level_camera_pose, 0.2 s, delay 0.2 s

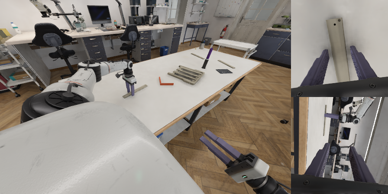R 266 417 201, -57 1 82, -1 -100 0, 46. L -129 543 660, 0 100 0, -67 0 74, 52. Base. Head 55 42. Camera 1316, 0 67 74, 100 0 0
R566604300443501582499400500046 L468636415500600500433500574052 B500500500 E500500

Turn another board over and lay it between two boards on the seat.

R566604300443500582499400500046 L468636415500600500433500574006
